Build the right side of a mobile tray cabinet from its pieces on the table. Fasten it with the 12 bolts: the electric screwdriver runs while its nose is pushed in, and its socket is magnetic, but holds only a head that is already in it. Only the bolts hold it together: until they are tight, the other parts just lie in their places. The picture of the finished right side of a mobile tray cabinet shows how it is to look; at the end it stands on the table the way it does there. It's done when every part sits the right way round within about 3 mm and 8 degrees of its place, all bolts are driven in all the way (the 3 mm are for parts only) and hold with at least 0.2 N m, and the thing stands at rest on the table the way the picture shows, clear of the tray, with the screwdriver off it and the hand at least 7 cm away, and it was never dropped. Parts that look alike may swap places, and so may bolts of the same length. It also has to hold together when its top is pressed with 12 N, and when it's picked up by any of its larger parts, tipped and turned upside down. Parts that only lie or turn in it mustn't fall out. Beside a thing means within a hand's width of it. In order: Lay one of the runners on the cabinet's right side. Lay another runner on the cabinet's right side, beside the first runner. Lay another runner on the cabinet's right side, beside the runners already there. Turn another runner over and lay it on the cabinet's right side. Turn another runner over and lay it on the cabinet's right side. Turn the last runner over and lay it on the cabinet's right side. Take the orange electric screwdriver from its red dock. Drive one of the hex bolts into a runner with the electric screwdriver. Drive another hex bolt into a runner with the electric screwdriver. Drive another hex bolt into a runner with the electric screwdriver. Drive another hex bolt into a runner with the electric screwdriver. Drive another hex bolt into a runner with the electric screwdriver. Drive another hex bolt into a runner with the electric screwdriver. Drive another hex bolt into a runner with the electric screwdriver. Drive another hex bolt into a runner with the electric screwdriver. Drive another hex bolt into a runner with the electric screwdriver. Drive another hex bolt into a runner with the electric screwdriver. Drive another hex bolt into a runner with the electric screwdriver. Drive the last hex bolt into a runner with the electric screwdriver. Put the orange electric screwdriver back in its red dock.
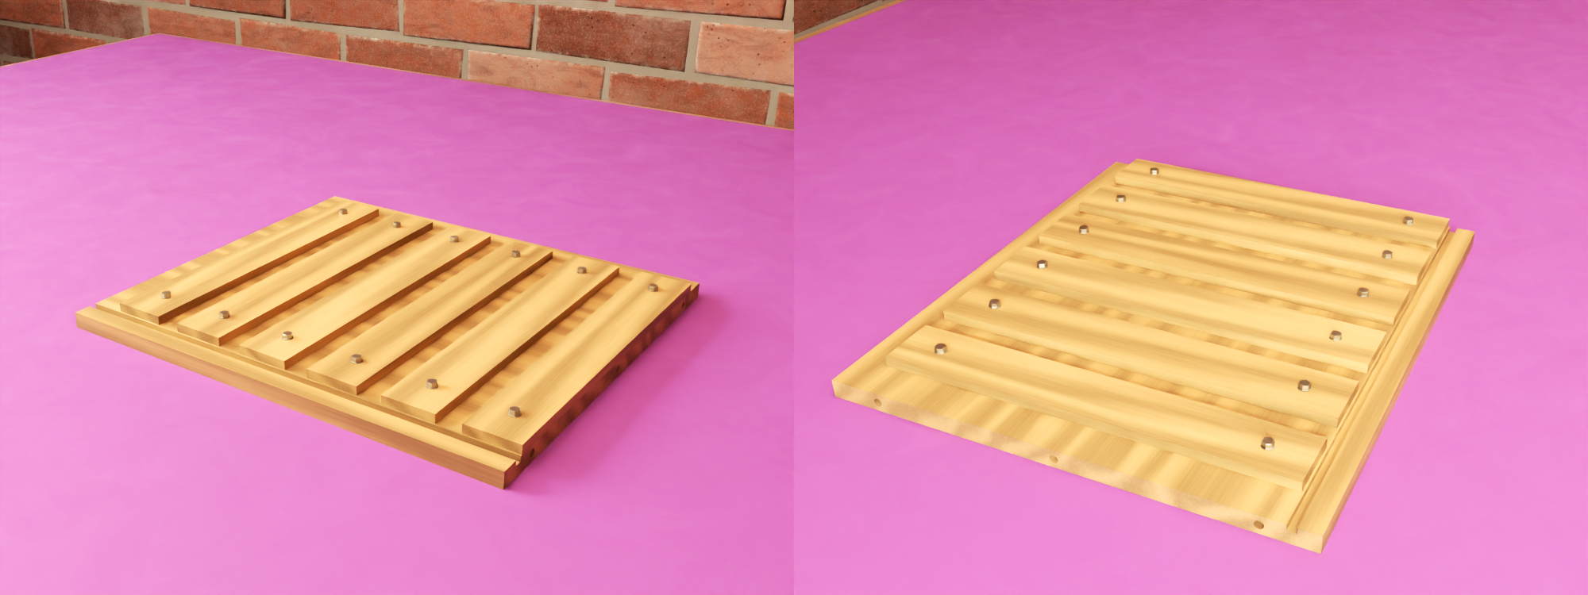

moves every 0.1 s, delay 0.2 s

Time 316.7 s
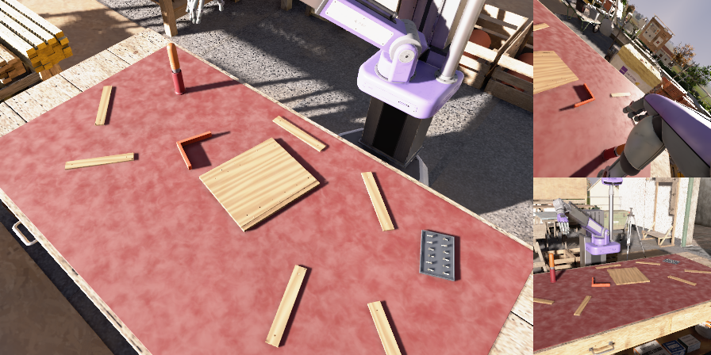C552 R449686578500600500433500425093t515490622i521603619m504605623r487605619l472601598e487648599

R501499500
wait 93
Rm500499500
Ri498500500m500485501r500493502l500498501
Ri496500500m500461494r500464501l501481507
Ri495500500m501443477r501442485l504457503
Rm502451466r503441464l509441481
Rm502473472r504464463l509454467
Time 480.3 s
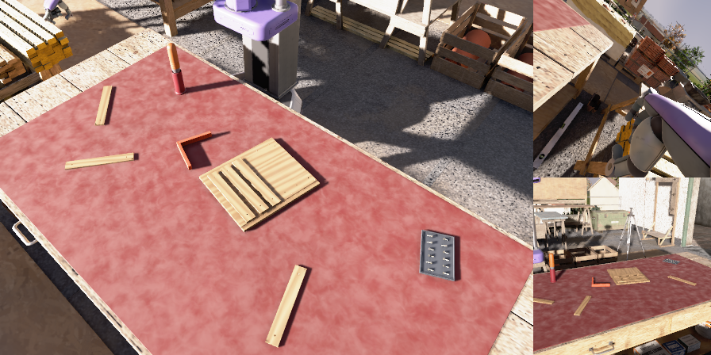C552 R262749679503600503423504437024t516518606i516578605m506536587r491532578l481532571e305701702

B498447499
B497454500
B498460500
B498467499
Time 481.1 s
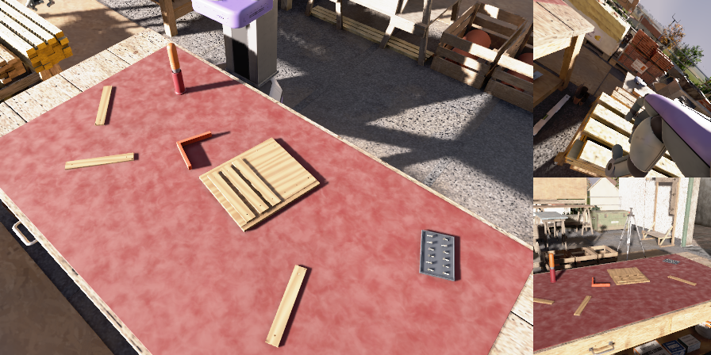C552 R236749703503600502422504437024t516518606i516578605m506536587r491532578l481532571e279701726

B517500500
B530500500
B535499500
B530498501
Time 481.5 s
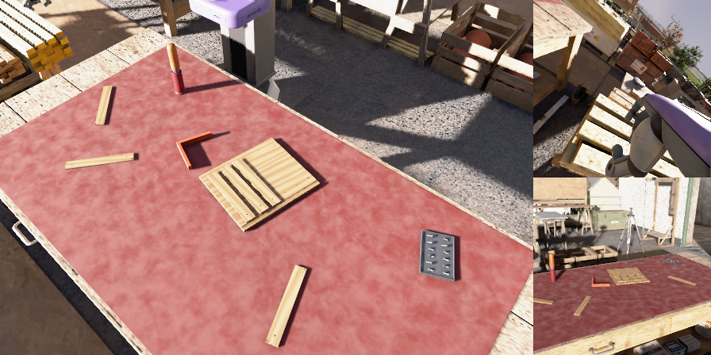C552 R232749699503600502422504437024t516518606i516578605m506536587r491532578l481532571e274701722

B517499501
hold
hold
hold
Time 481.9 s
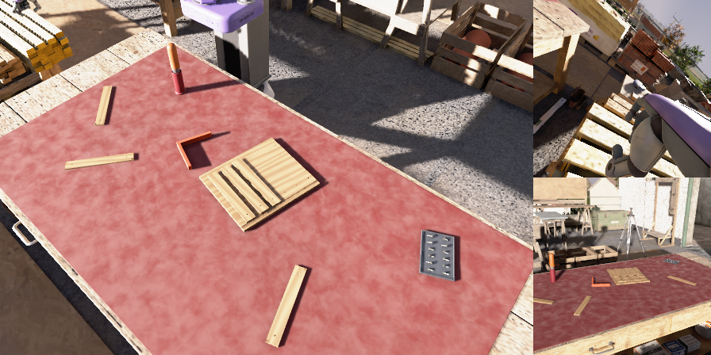C552 R226749692503600503423504437024t516518606i516578605m506536587r491532578l481532571e268701715

hold
hold
hold
hold
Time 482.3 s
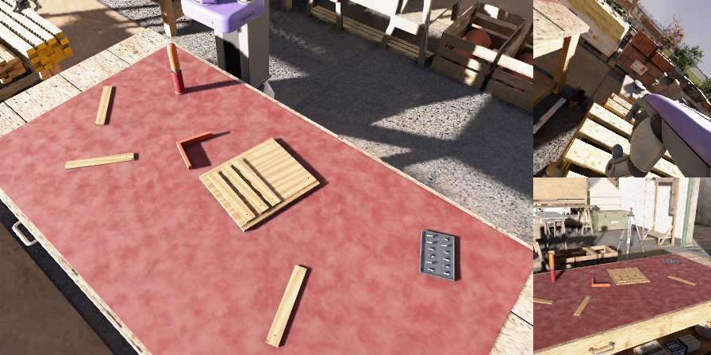C552 R226749692503600503423504437024t516518606i516578605m506536587r491532578l481532571e268701715

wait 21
R502499499
R504499497
R509499491500501499500
R516500481501502497500
R525501471501503495500
R533501462502504494500
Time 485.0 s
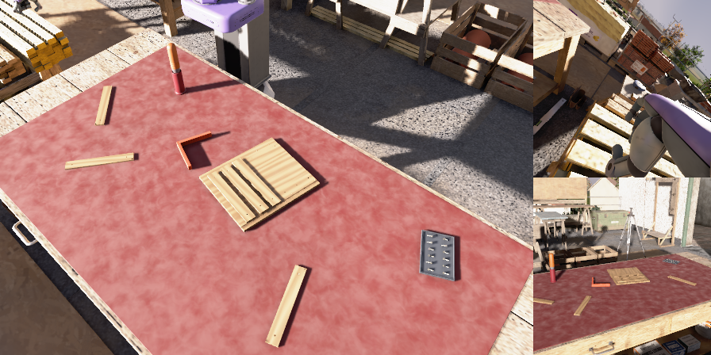C552 R228749691503600503422504437024t516518606i516578605m506536587r491532578l481532571e270701714

R538501457502505494500
R538502456502505495500
R537503456502505495500
R537502455502505495500
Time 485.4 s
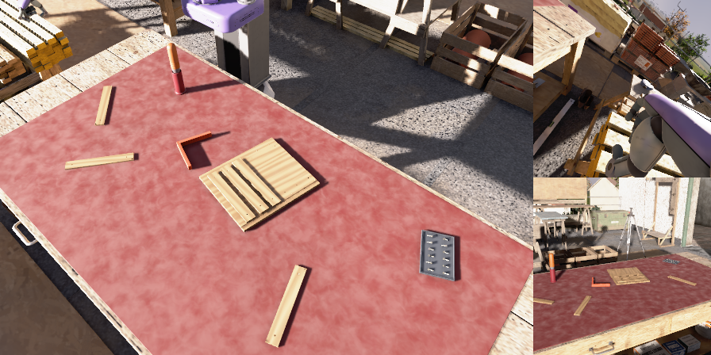C552 R239750677510599504420511442024t516518606i516578605m506536587r491532578l481532571e278700701

R536502454503505496500
R536504455503505497500
R537506454502506497500
R538506454502506498500
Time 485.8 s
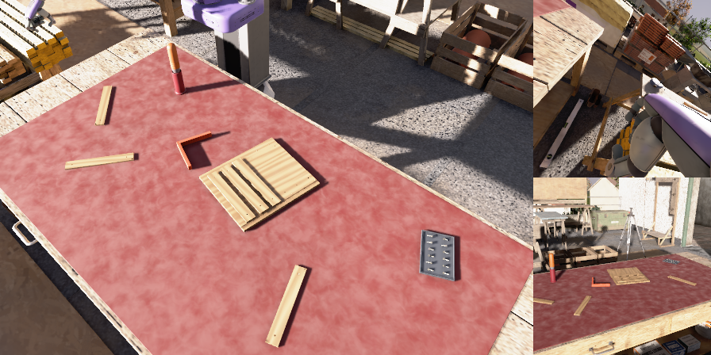C552 R256752658517598507416518449024t516518606i516578605m506536587r491532578l481532571e293701679

R538505454502506498500
R537503456502506499500
R536502456502506499500
R537502456502506500500
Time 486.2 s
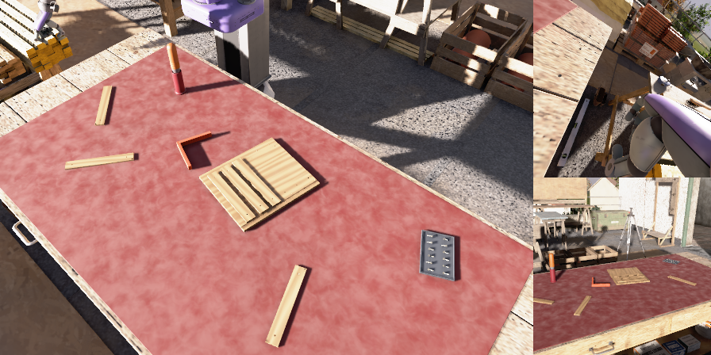C552 R269754642520598509413522456024t516518606i516578605m506536587r491532578l481532571e303702666

R536502455502506501500
R536501455502506501500
R536500454501506501500
R535501454501506502500
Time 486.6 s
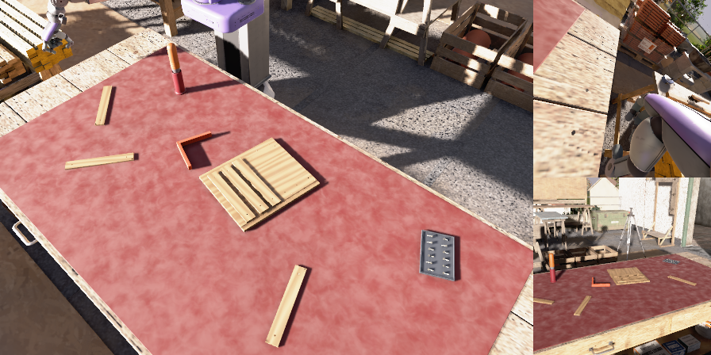C552 R285755622520597510409523465024t516518606i516578605m506536587r491532578l481532571e320703644

R535501454500506503500
R536501455500506503500
R536502456499506503500
R536503455499506504500
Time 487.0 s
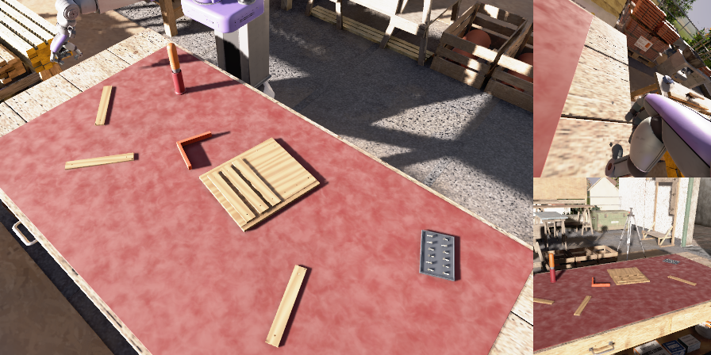C552 R298756606518598510406520472024t516518606i516578605m506536587r491532578l481532571e330703631

R537503454499506505500
R537503454498506505500
R538503454497506505500
R538503457497506505500
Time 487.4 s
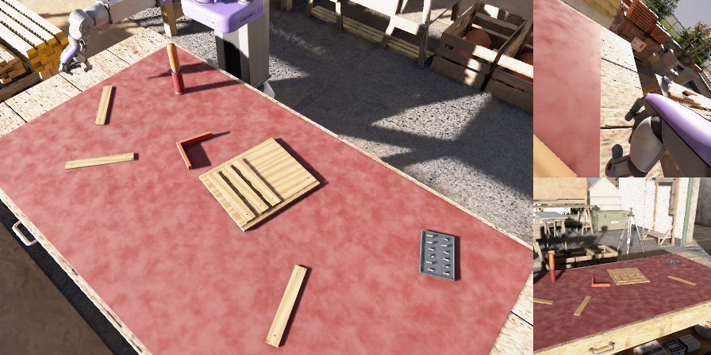C552 R314757585513599507403514481024t516518606i516578605m506536587r491532578l481532571e349706610

R536502462497505505500
R532501467497504505500
R525501475497503504500
R516501484498502502500
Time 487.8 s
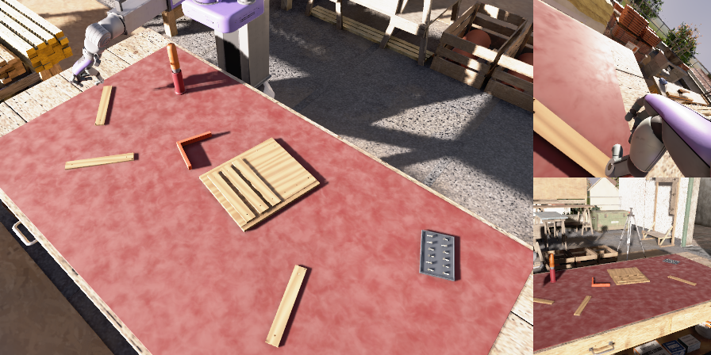C552 R327759570507600503401507488024t516518606i516578605m506536587r491532578l481532571e360708599

R508501492499501501500
hold
hold
hold
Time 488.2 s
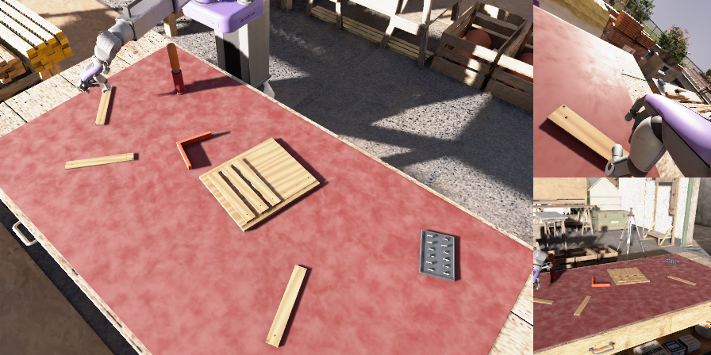C552 R334760562503600501400503491024t516518606i516578605m506536587r491532578l481532571e368710592

hold
hold
hold
R500498501
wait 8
R500500501
R500503501
R501507501
R503513502
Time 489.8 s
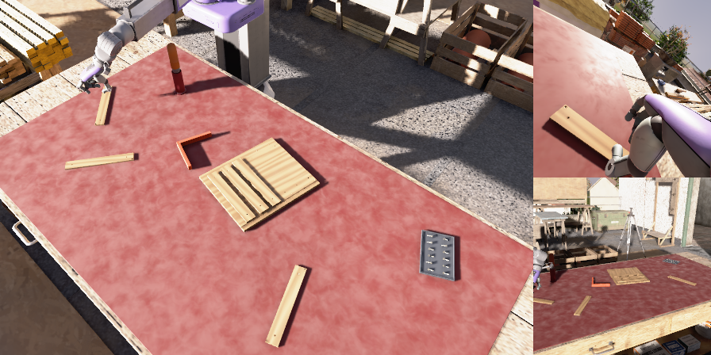C552 R334760562503600501400503491024t516518606i516578605m506536587r491532578l481532571e369710592

R506518502
R507522502499499500500
R506523501
R504521502
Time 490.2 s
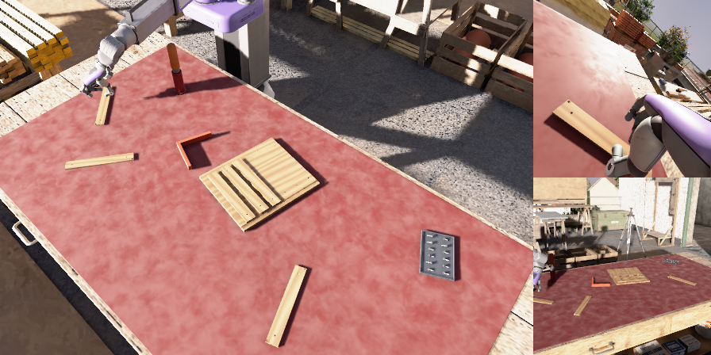C552 R335765562503600501400503491024t516518606i516578605m506536587r491532578l481532571e370714592

R502514501
R501510502
R500506502
R500503501
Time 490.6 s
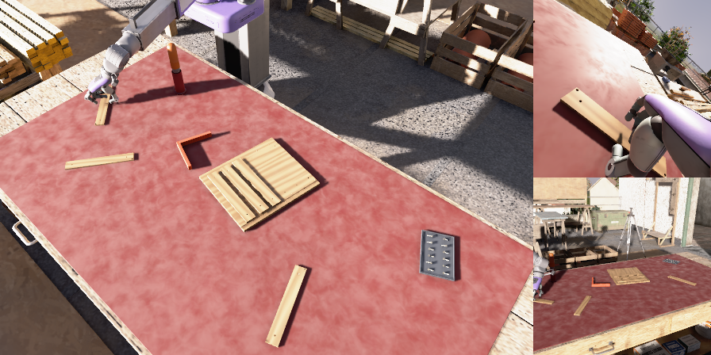C552 R337774562503600500401503490024t516518606i516578605m506536587r491532578l481532571e371722593

R500501500
hold
hold
hold
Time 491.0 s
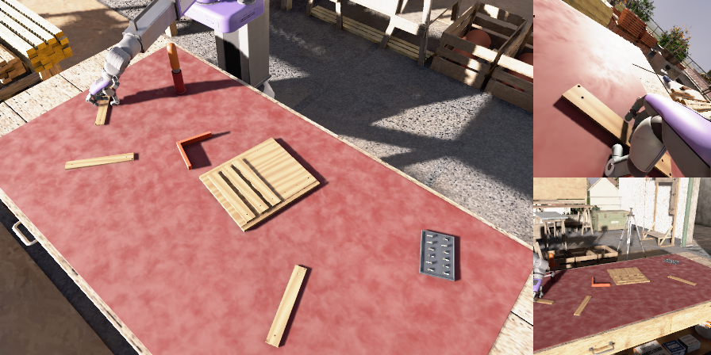C552 R337775562503600500401503490024t516518606i516578605m506536587r491532578l481532571e371723593

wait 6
R500499501
hold
R500500501
hold
R500500501
hold
hold
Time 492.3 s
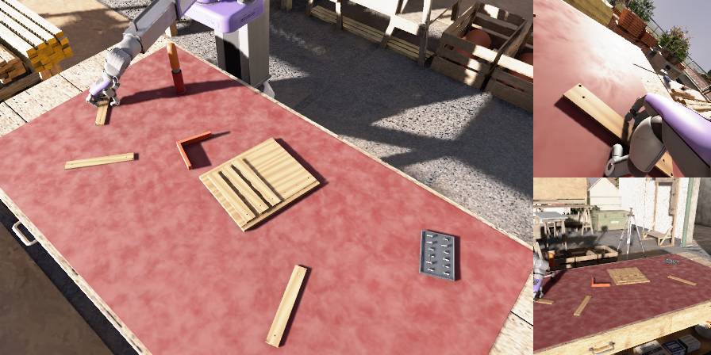C552 R337776562503600500401503490024t516518606i516578605m506536587r491532578l481532571e372724593

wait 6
Ri499500501
hold
R500500501
hold
hold
hold
R499500502
hold
hold
R500500501
hold
hold
hold
hold
Ri500501500
Rt500502499i500498500
Rt500501500i500499500
R500500502t501504499i501495499m500499498r500499498l501500499
Rt501510498i502488497m500498496r500499496l502499497
Rt502517495i503482493m500498496r500499496l502499496
Rt502515495i503484494m500498496r500499496l502499496
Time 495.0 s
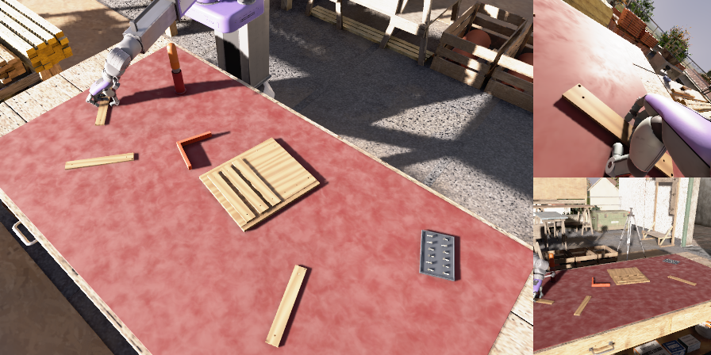C552 R337776562503600500401503490019t516521605i517575605m506536586r491531578l482532570e372724593

R499500501t501511495i501491497m500498496r500499496l502499496
Rt500506497i500496500m500499496r500499496l501499496
Rt500507496i500494499m500499496r500499496l501499496
Rt501511495i501491497m500499496r500499496l501500497
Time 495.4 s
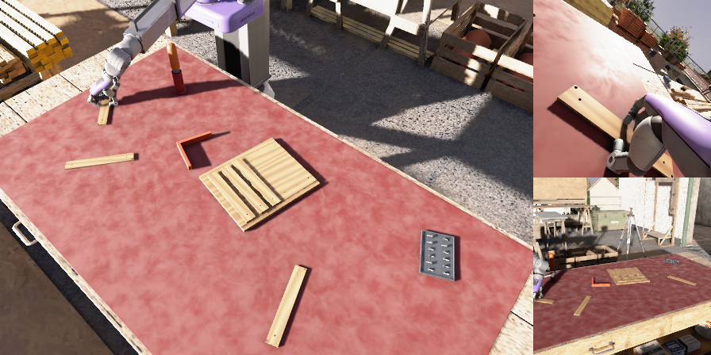C552 R337776562503600500401503490010t517526605i518568603m507533580r492530573l483530564e372724593

R500500501t501510496i501492497m500499496r500499496l501500497
R499499501t501511496i501490497m500499496r500499496
R499498501m500500496r500499496
Ri501491497r500500496l500501499
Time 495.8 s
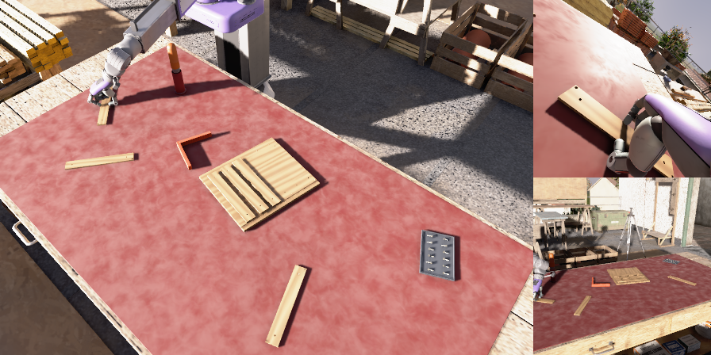C552 R337776562503600500401503490009t517526605i518568603m507532574r492528568l484530559e372724593

R500498500t501510496m500500497
Rt501509496i501492497m500500498l500501499
R500497501t501508497r500500497
Ri501493497
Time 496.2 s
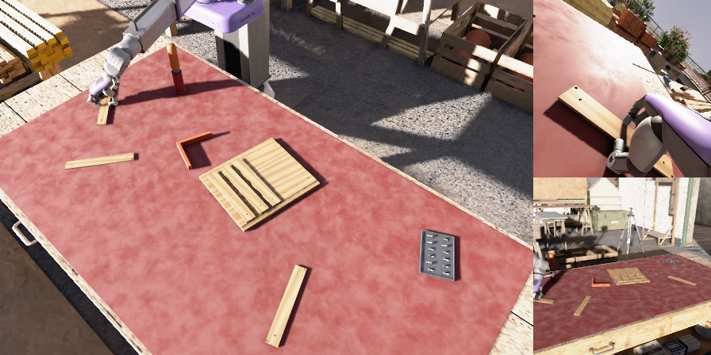C552 R337776562503600500401503490009t517526605i518568604m507532571r492528566l483530558e371724593

R500497501t500507497
Ri501494498
R500498501t500506498
hold
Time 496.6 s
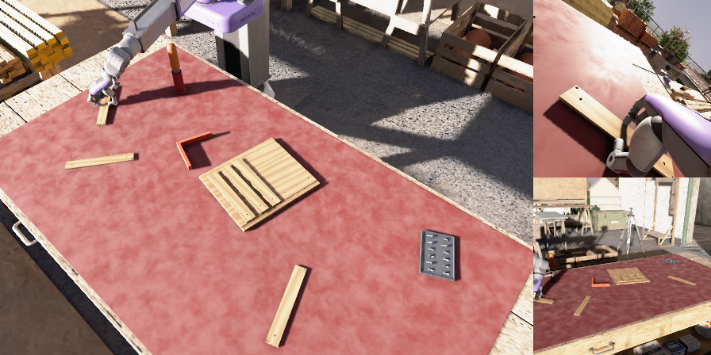C552 R337775562503600500401503490009t517526604i518568604m507532570r492528564l483531557e371723593

Rt500505498
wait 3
Rt500504499
hold
hold
R500498501i501495497
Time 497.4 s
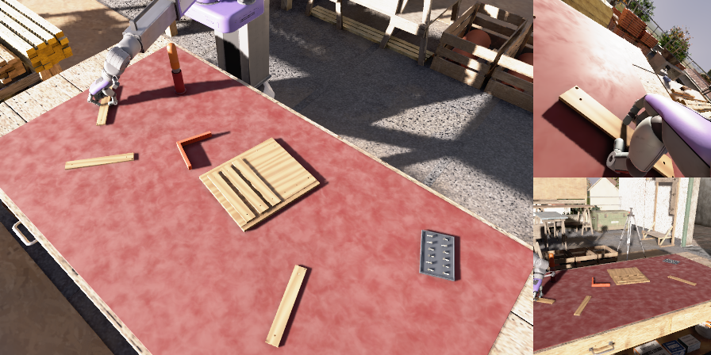C552 R337775562503600500401503490009t517526604i518568605m507532570r492528564l483531557e371723593

R500497501
R499494501i501495498
R499492501i501495498
R499484501
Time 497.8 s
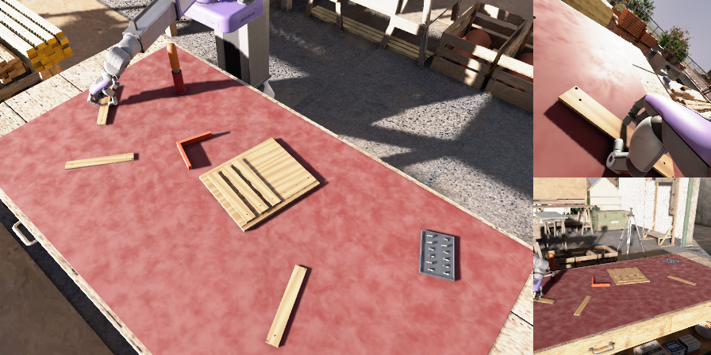C552 R337775562503600500401503490009t517526605i518568604m507532570r492528564l483531557e371723593

R500475501t500506498i501493497
R500466501
R500461500
R500458500
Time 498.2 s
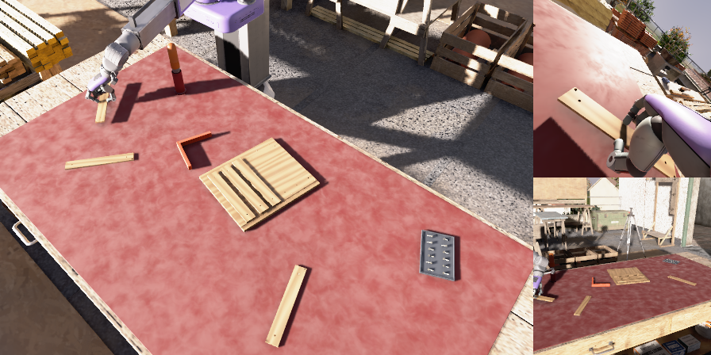C552 R337768562503600500401503490009t517526605i518568604m507532570r492528564l483531557e371715593

R500456501
R500460502
R500466502
R500476502i501494497
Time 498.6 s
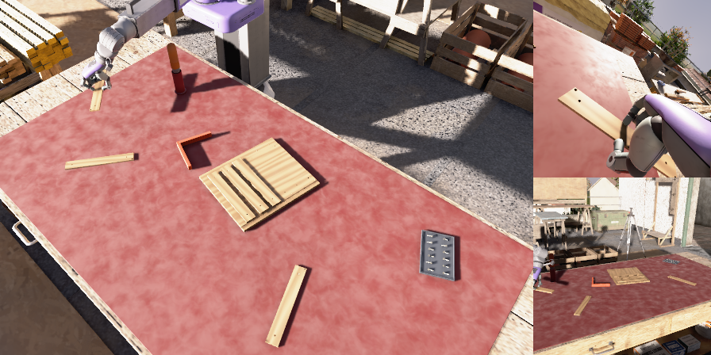C552 R337753562503600500401503490009t517526605i518568604m507532570r492528564l483531557e371704592

R501484501t500505498
R501492501
R501496500
R500498501
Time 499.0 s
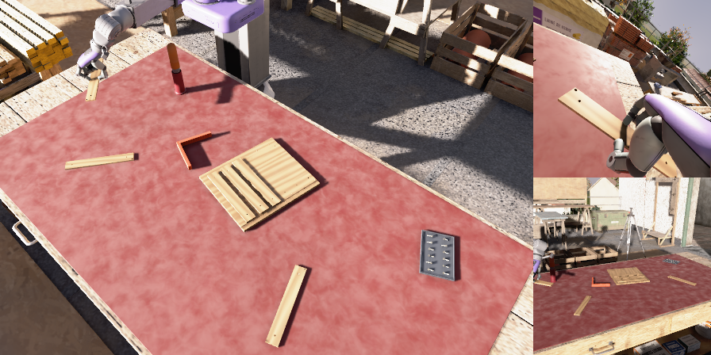C552 R337743562503600500401503490009t517526605i518568604m507532570r492528564l483531557e371695592

hold
Rt499506498
hold
R500499501
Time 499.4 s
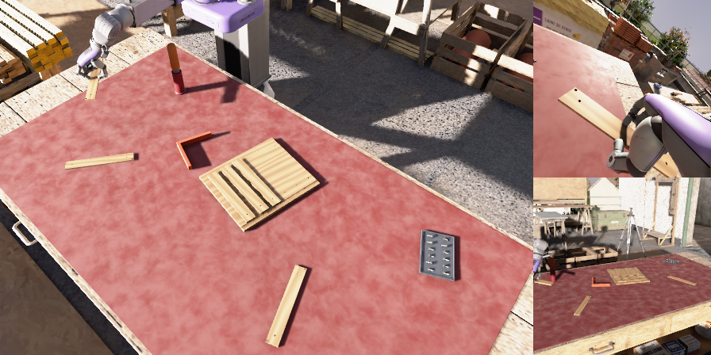C552 R338743562503600500401503490009t517526605i518568604m507532570r492528564l483531557e371695592

Rt500506498
hold
B492500500
B477501500
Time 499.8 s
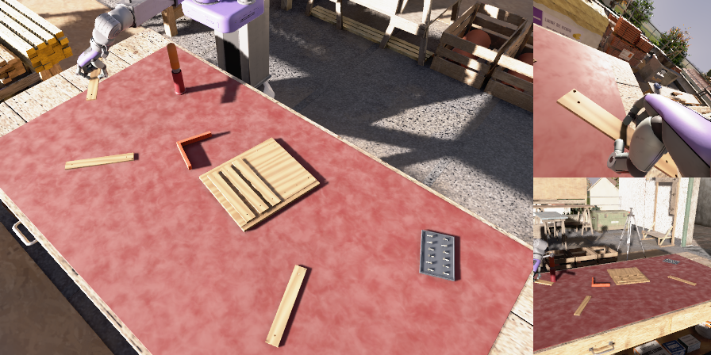C552 R338743562503600500401503490009t516526605i518568604m507532570r492528564l483531557e372695592

B466502500
B466501500
B476501500
hold
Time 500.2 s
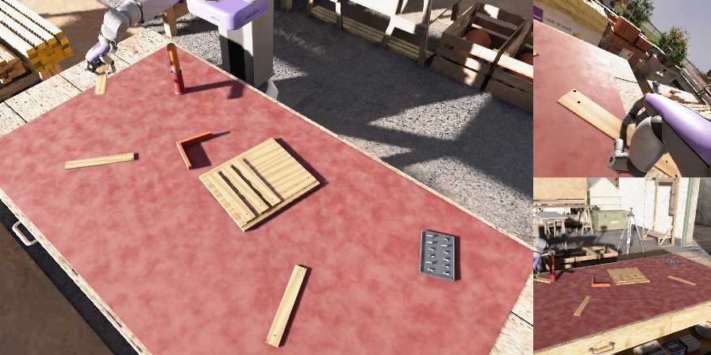C552 R346742571503600500401503490009t516526605i518568604m507532570r492528564l483531557e380695601

B499504500
Rt501506498 B501509500
B500514500
B500519500
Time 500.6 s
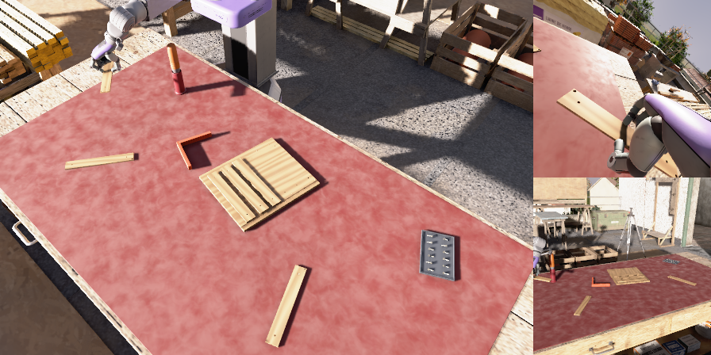C552 R348743571503600500401503490009t517526605i518568604m507532570r492528564l483531557e383695602

B501524500
Rt500506498 B502529500
B502535499
B502539499
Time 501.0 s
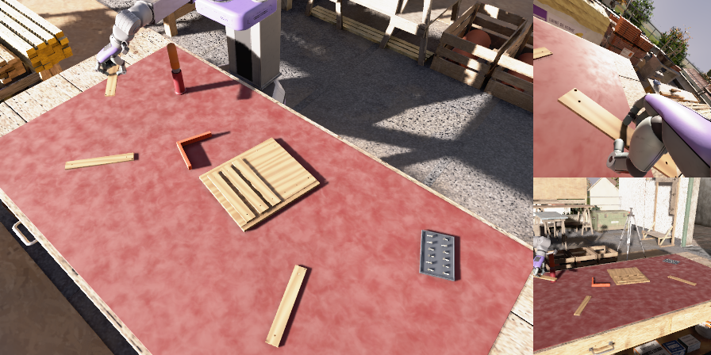C552 R356743565503600500401503490009t517526605i518568604m507532570r492528564l483531557e390695595

B502543499
B502548499
B502552499
B502556499
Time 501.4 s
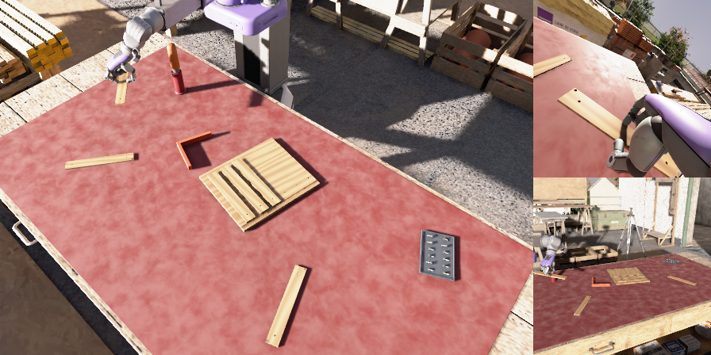C552 R367743554503600500401503490009t517526605i518568604m507532570r492528564l483531557e400695586

B503558500
B503562499
B503565499
B503567499
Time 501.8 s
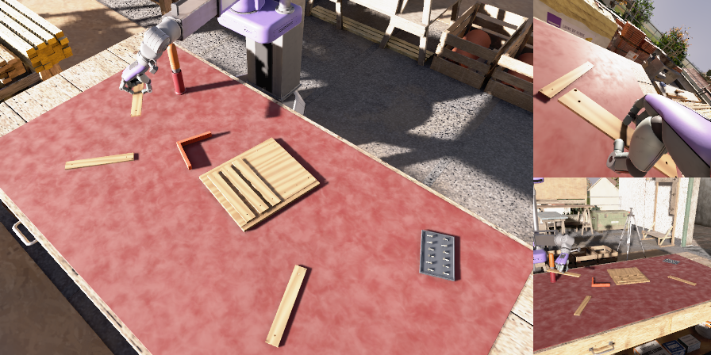C552 R385743538503600500401503490009t517526605i518568604m507532570r492528564l483531557e417695570

B503570499
B503571499
B503574499
B504574499
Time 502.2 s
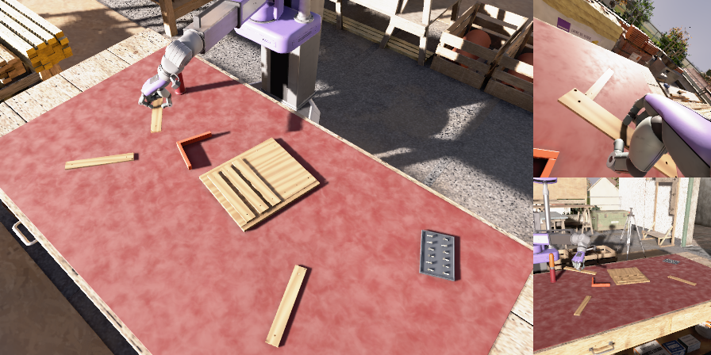C552 R406743518503600500400503491009t517526605i518568604m507532570r492528564l483531557e438695551

B504574499
B503574498
B503573498
B503575499
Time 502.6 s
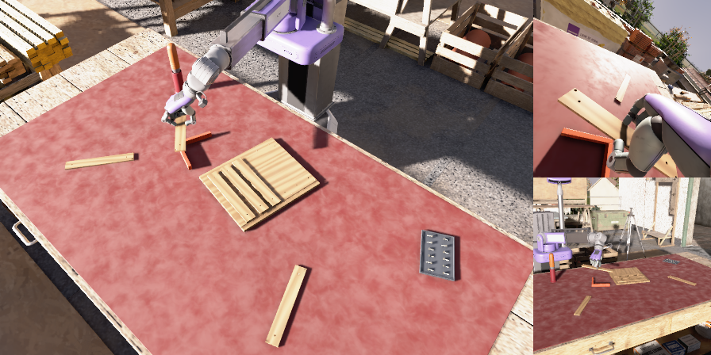C552 R432743494503600500400503491009t517526605i518568604m507532570r492528564l483531557e467695524

B503574499
B503571499
B503570499
B503568499
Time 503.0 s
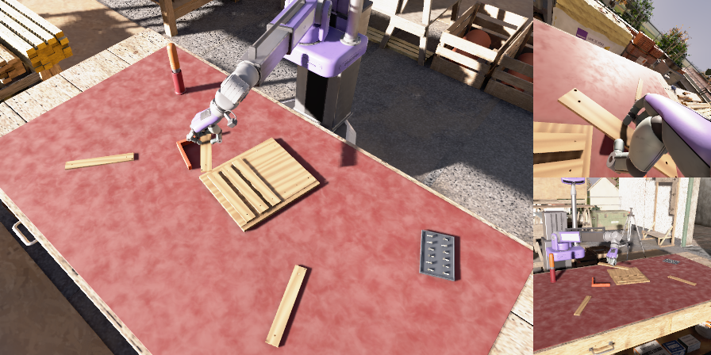C552 R452743475503600500400503491009t517526605i518568604m507532570r492528564l483531557e484695508

B503566499
B503564499
B503560499
B503557499
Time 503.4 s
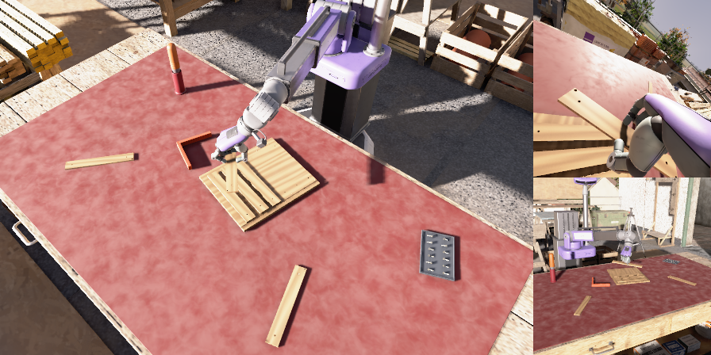C552 R473743455503600500400503492009t517526605i518568604m507532570r492528564l483531557e505695487

B503554499
B502549499
B502545499
B502541499
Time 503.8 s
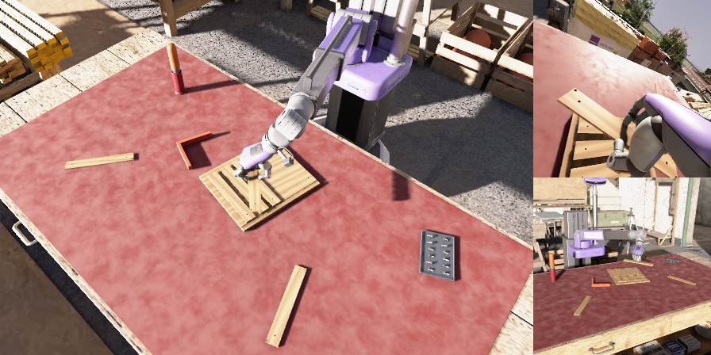C552 R490743439503600500400503492009t517526605i518568604m507532570r492528564l483531557e523695470

B502537500
B501533500
B501527499
B501522499
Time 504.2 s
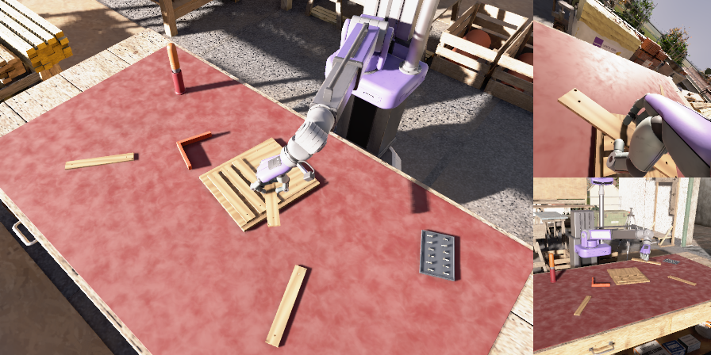C552 R504743426503600500400503492009t517526605i518568604m507532570r492528564l483531557e538695455

B501517500
B500512500
B500506500
hold
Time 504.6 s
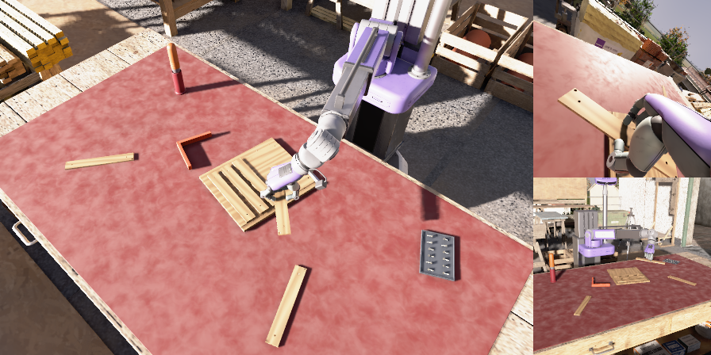C552 R509743420503600500400503492009t517526605i518568604m507532570r492528564l483531557e544695450

hold
hold
hold
hold
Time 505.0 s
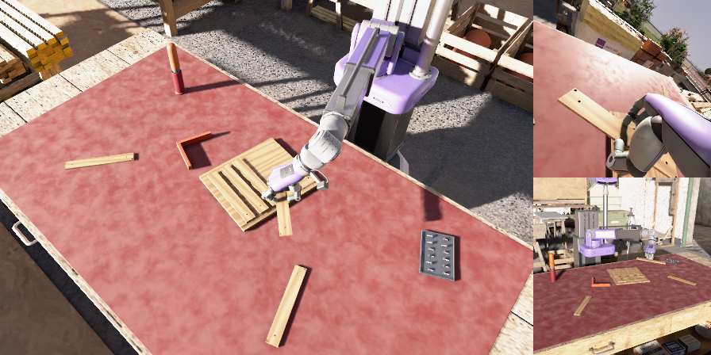C552 R509743420503600500400503492009t517526605i518568604m507532570r492528564l483531557e544695450

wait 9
R500498502
R499496503
R498495507499502499500
R494495519499506497500
R491498532498510495500
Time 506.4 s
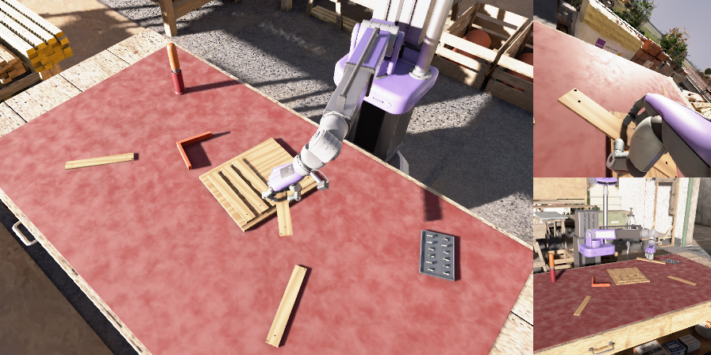C552 R509742421503600500400503492009t517526605i518568604m507532570r492528564l483531557e544694451

R488502544497514493500
R486505550497516492500
R484508553497517491500
R483509554497517491500
